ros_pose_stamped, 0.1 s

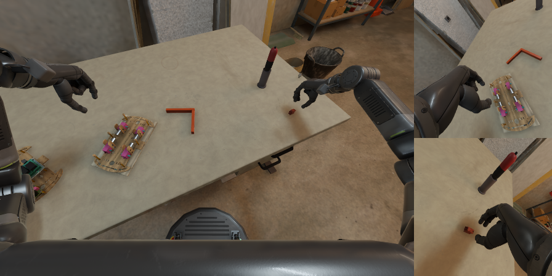R 594 -406 70, 0 -1 -100, 93 37 0, 27, tips 15 26 125, 23 68 126, 6 68 126, -10 40 66, -21 39 60. L 413 329 257, 0 0 -100, -99 17 0, 23, tips 15 -21 124, 16 -74 126, 6 -44 74, -10 -41 66, -21 -39 60. Base. Head 0 55. Camera 92 0 586, 53 0 -85, 0 -100 0
right_pose: {position: {x: 0.5937, y: -0.4061, z: 0.0696}, orientation: {x: 0.562, y: 0.827, z: -0.003, w: 0.000}}
right_gripper: {position: 0.0274}
right_thumb: {thumb_x: 0.0152, thumb_y: 0.0258, thumb_z: 0.1246}
right_index: {index_x: 0.0233, index_y: 0.0679, index_z: 0.1255}
right_middle: {middle_x: 0.0060, middle_y: 0.0685, middle_z: 0.1256}
right_ring: {ring_x: -0.0096, ring_y: 0.0401, ring_z: 0.0662}
right_little: {little_x: -0.0214, little_y: 0.0392, little_z: 0.0598}
left_pose: {position: {x: 0.4127, y: 0.3292, z: 0.2574}, orientation: {x: -0.644, y: 0.765, z: -0.001, w: 0.000}}
left_gripper: {position: 0.0230}
left_thumb: {thumb_x: 0.0150, thumb_y: -0.0207, thumb_z: 0.1242}
left_index: {index_x: 0.0155, index_y: -0.0736, index_z: 0.1259}
left_middle: {middle_x: 0.0063, middle_y: -0.0438, middle_z: 0.0738}
left_ring: {ring_x: -0.0096, ring_y: -0.0405, ring_z: 0.0658}
left_little: {little_x: -0.0213, little_y: -0.0393, little_z: 0.0598}
base: {forward: 0.0000, left: 0.0000, turn_left: 0.000}
head: {pan: 0.001, tilt: 0.959}

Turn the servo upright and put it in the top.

right_pose: {position: {x: 0.5894, y: -0.3983, z: 0.0574}, orientation: {x: 0.540, y: 0.842, z: -0.003, w: 0.000}}
right_gripper: {position: 0.0276}
right_thumb: {thumb_x: 0.0154, thumb_y: 0.0256, thumb_z: 0.1246}
right_index: {index_x: 0.0233, index_y: 0.0678, index_z: 0.1259}
right_middle: {middle_x: 0.0060, middle_y: 0.0676, middle_z: 0.1256}
right_ring: {ring_x: -0.0097, ring_y: 0.0401, ring_z: 0.0663}
right_little: {little_x: -0.0213, little_y: 0.0392, little_z: 0.0600}
left_pose: {position: {x: 0.4127, y: 0.3293, z: 0.2575}, orientation: {x: -0.644, y: 0.765, z: -0.002, w: 0.000}}
left_gripper: {position: 0.0232}
left_thumb: {thumb_x: 0.0150, thumb_y: -0.0208, thumb_z: 0.1242}
left_index: {index_x: 0.0155, index_y: -0.0735, index_z: 0.1259}
left_middle: {middle_x: 0.0063, middle_y: -0.0440, middle_z: 0.0736}
left_ring: {ring_x: -0.0096, ring_y: -0.0402, ring_z: 0.0655}
left_little: {little_x: -0.0212, little_y: -0.0393, little_z: 0.0598}
base: {forward: 0.0000, left: 0.0002, turn_left: 0.000}
